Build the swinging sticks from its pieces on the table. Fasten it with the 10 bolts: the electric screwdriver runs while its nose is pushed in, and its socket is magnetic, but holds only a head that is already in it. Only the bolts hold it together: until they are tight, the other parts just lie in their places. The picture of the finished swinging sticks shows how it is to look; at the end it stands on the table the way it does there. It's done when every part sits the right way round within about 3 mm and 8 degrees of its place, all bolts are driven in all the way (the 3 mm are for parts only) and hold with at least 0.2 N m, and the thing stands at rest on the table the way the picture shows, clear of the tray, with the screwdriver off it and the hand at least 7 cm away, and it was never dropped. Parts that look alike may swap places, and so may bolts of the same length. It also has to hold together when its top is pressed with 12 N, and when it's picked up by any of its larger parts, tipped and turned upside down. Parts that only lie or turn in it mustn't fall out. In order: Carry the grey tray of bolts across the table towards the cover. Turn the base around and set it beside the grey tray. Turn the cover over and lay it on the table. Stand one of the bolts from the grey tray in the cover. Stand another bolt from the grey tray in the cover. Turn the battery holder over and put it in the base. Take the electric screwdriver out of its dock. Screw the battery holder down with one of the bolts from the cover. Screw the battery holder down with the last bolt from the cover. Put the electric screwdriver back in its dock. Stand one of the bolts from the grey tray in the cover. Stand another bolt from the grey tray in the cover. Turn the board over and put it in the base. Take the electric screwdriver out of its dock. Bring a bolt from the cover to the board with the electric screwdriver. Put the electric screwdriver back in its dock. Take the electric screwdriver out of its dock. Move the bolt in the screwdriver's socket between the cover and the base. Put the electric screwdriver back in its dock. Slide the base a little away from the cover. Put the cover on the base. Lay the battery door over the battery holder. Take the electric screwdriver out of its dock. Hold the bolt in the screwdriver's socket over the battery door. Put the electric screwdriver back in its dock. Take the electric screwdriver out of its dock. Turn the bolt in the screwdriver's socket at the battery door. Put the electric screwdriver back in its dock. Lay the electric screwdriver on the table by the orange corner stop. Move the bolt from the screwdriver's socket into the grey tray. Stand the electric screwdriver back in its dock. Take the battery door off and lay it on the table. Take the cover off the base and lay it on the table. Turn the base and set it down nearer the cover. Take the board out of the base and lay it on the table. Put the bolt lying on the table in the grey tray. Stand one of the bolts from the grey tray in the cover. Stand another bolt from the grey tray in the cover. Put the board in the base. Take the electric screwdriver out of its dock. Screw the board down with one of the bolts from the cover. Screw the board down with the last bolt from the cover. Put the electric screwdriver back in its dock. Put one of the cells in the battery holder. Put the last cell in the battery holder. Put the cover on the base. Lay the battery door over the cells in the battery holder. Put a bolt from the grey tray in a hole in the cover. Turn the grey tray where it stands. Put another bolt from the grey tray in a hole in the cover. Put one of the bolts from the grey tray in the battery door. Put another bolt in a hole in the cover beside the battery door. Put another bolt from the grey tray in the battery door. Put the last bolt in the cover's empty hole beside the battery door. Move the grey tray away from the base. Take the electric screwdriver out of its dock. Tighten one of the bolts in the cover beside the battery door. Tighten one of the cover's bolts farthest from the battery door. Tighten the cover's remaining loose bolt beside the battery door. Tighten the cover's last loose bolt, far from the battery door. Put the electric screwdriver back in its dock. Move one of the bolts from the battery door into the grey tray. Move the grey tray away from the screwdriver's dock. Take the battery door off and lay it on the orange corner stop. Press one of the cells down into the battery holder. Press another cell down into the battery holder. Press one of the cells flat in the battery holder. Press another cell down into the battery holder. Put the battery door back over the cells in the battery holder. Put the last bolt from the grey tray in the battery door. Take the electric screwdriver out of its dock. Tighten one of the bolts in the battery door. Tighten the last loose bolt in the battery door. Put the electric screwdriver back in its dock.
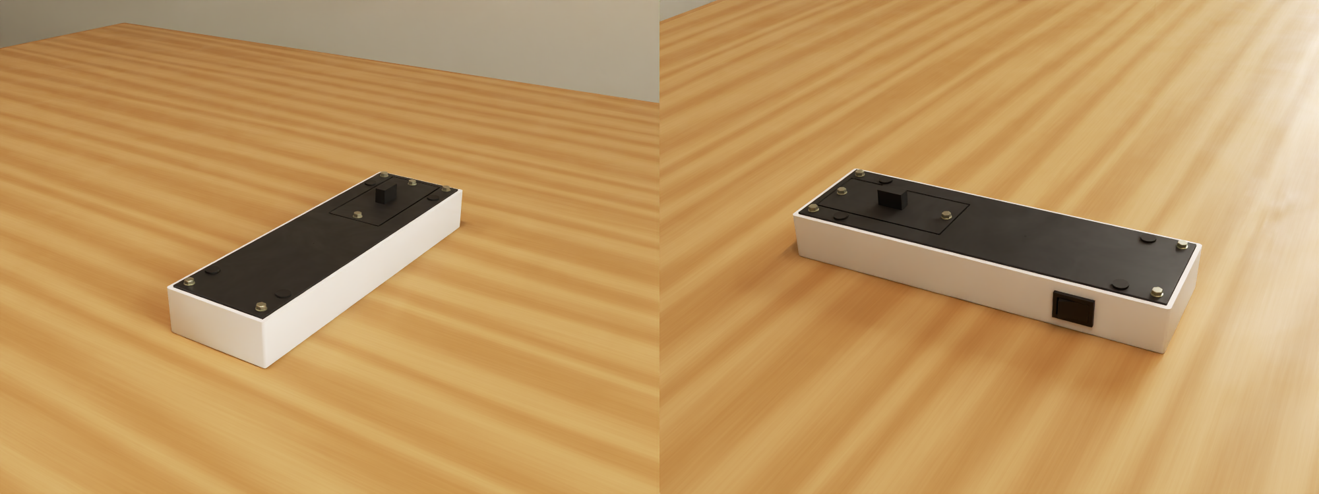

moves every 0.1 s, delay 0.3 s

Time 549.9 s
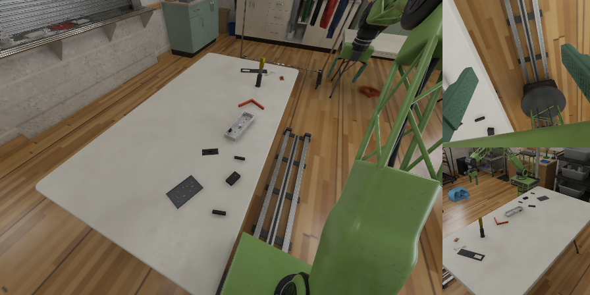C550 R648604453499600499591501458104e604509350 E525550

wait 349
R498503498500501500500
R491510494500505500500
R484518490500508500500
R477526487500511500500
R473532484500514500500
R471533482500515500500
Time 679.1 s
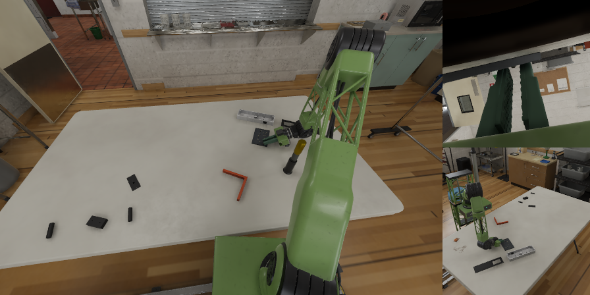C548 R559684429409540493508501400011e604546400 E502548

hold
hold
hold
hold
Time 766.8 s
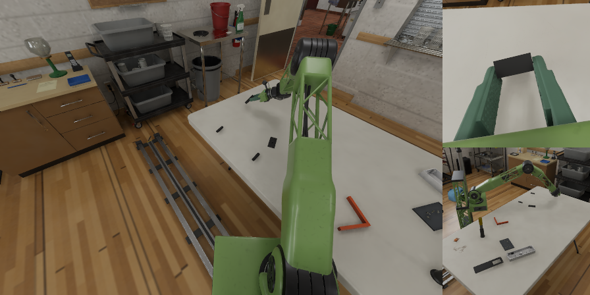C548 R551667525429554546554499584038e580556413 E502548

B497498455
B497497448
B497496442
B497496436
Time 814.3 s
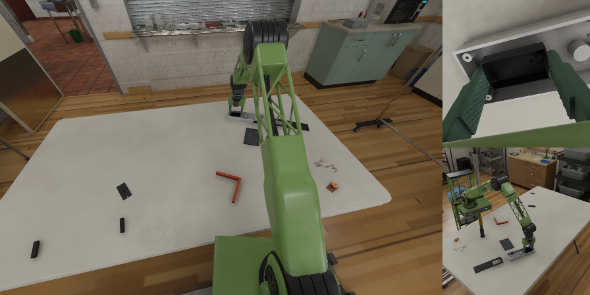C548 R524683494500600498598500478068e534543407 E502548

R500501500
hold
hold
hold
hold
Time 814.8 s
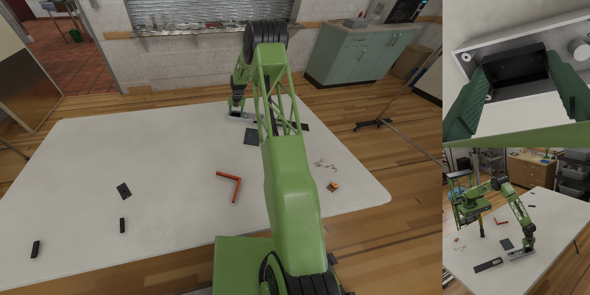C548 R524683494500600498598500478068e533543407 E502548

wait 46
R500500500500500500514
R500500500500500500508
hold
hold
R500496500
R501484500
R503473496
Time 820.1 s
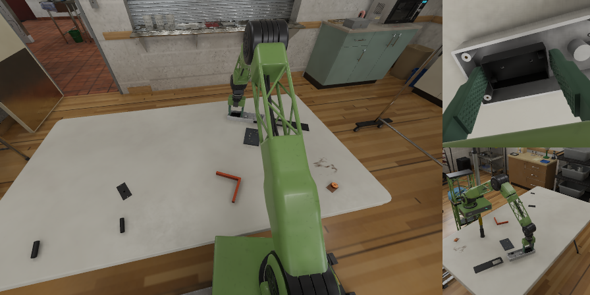C548 R524683494500600498598500478076e533543407 E502548

R508470484500499500500
R513472471499498500500
R517474462498498500500
R519477457498498500496
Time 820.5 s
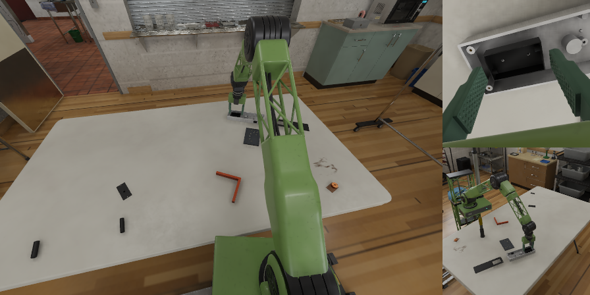C548 R525676493500600499598500478076e534539405 E502548

R519480456498498500500
R518479456498498500500
R519479457498497500500
R520479456498497500500
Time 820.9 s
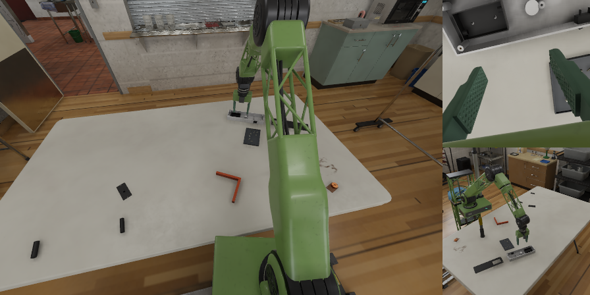C548 R532665478500600497598500481072e539523394 E502548

R522481456497498500500
R523482456497498500496
R522484455498497500500
R521483454498497500500
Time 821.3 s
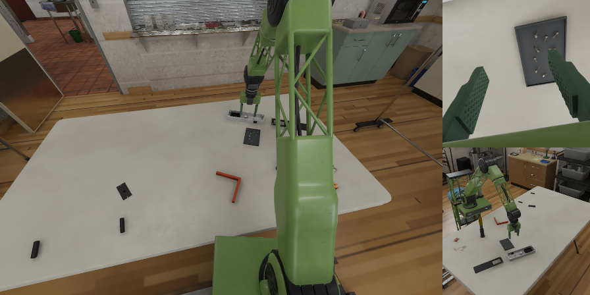C548 R541656458500600495599499485072e544508380 E502548

R521482455498498500500
R521480456498498500500
R520479456498498500500
R518478456497497500496
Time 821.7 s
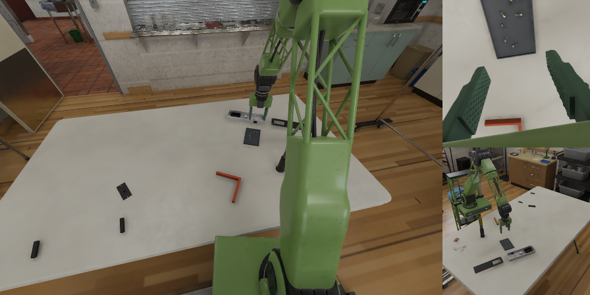C548 R551648438500600493599499489068e550497367 E502548

R518478456497497500500
R519479456498498500493
R520479455498498500500
R521480455498497500500
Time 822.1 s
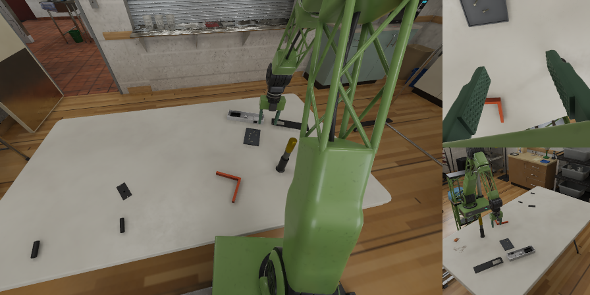C548 R559639418500600490600499492067e555486350 E502548

R522480456498497500500
R521481458498498500500
R518483461498498500500
R515486466498498500500
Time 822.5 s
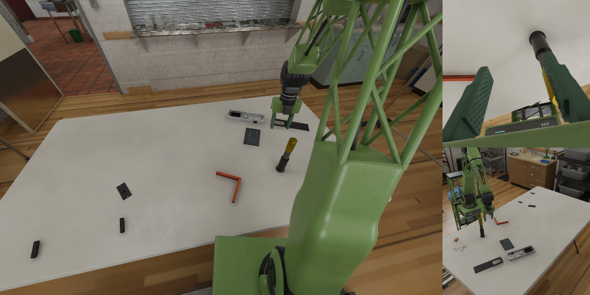C548 R568630398500599488600499496060e559476333 E502548

R511489475498499500500
R507493485
R504497494
R503499498
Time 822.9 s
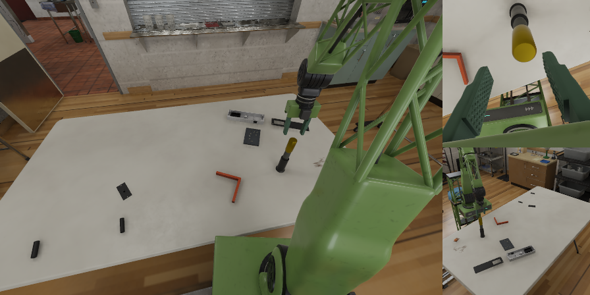C548 R576623381500599487600500500060e561470316 E502548

hold
hold
hold
hold
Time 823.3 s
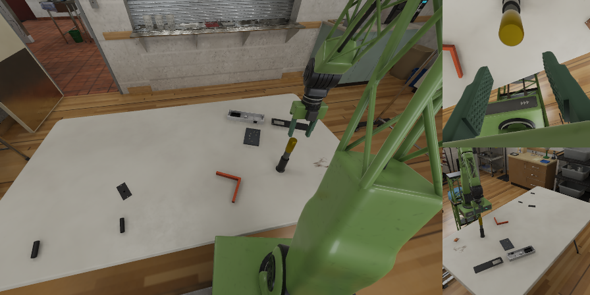C548 R578621376500599485600500500060e561469312 E502548

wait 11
R500502500
R501510502
R501520505499499500500
R501530507
R500535507
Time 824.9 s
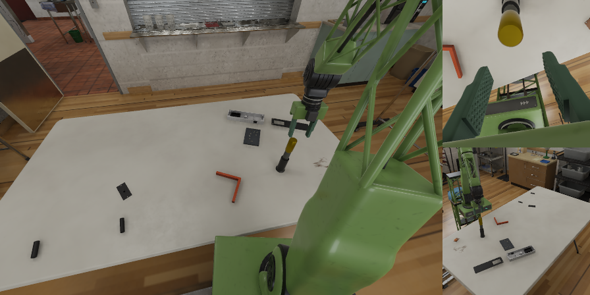C548 R579622377500599485600500500060e561469313 E502548

R500531506
R500526505500500500500
R500526502
R500528500
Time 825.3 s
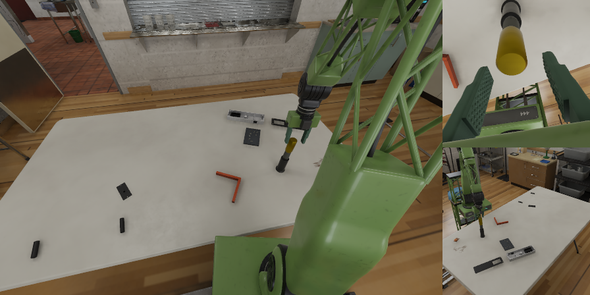C548 R579635379500599484600500501060e564474325 E502548

R500522499
R500514499
R500509500
R500506500
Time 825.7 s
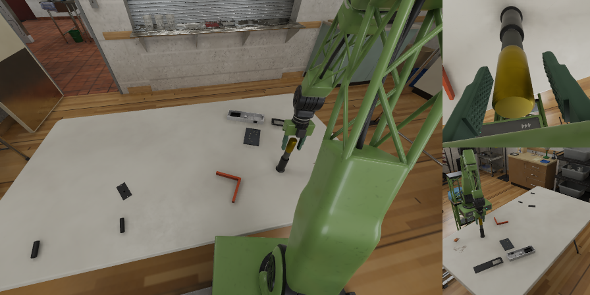C548 R579647380501599484600500501060e567480337 E502548

hold
R500500500
R500500501500500500460
R500500501500500500460
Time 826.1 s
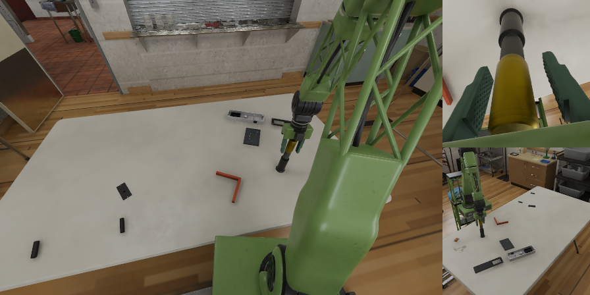C548 R579651380501599484600500501060e568482342 E502548

R500500500500500500460
R500500500500500500460
hold
hold
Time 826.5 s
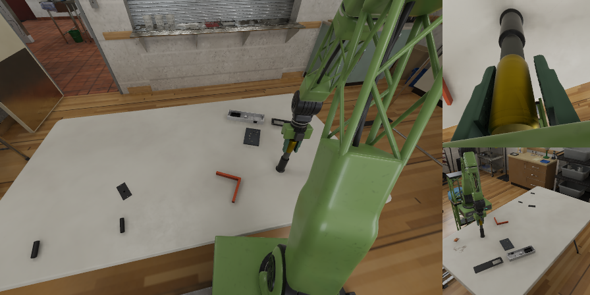C548 R579651380501599484600500501036e568482342 E502548

hold
hold
hold
hold
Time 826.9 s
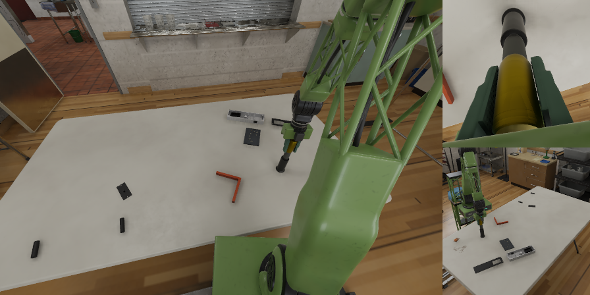C548 R579651380499599484600501501035e568482342 E502548

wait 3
R502497500
R502485499
R502472499
R500459500
R500452502
R501450504
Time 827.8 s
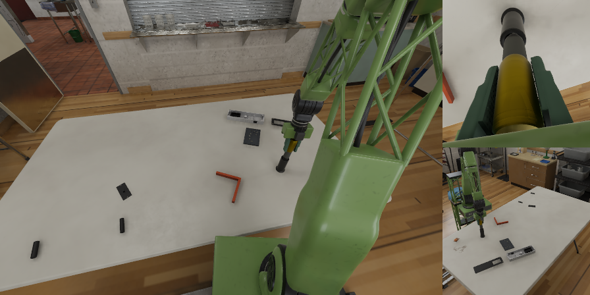C548 R579648380500599484600500501035e567481339 E502548

R502457509500501500500
R503475522500504500500
R504493536500507500500
R506505547500509500500
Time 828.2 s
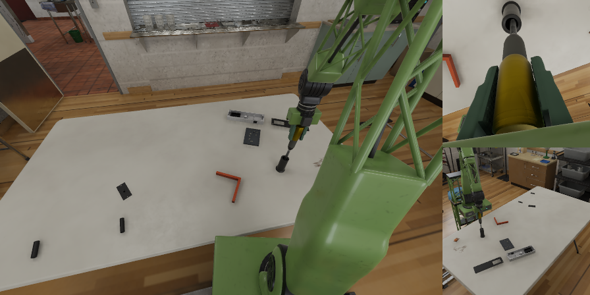C548 R579628381501599484600500501035e563473322 E502548

R506508551501510500500
R504510552501510500500
R503511551501510500500
R503510551501510500500
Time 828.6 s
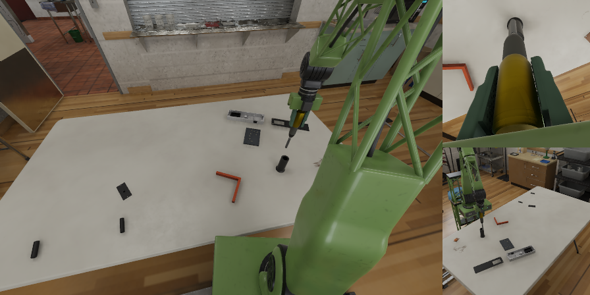C548 R581623395499599484600500491035e564475328 E502548

R505509552501510500500
R506509553501510500500
R506509552501509500500
R506510551501509500500
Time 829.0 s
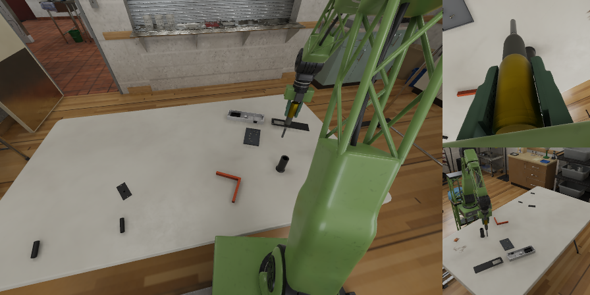C548 R583627418496599485597500476035e567484345 E502548

R507512550501510500500
R507513550501510500500
R506513551501510500500
R506513552501510500500
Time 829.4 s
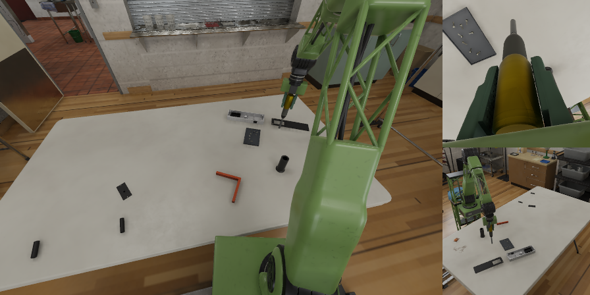C548 R585631442494599486592500462035e570495362 E502548

R506512551501510500500
R505509549501509500500
R504507544500508500500
R503506533500506500500
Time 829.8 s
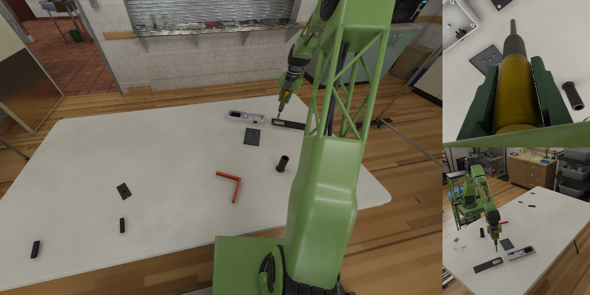C548 R588637464491599487585501448035e573509378 E502548

R502504522501504500500
R501500512
R500499505501501500500
R500499501
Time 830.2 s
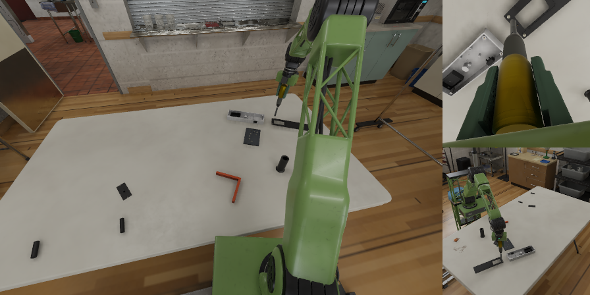C548 R589641483490599487579500438035e575522390 E502548

R500499500500500500500
hold
hold
hold
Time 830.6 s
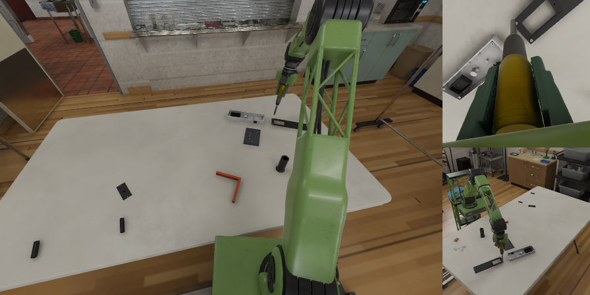C548 R590641487489599489577501436035e575524392 E502548

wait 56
R500501498
R497507493
R495511491
R496510494
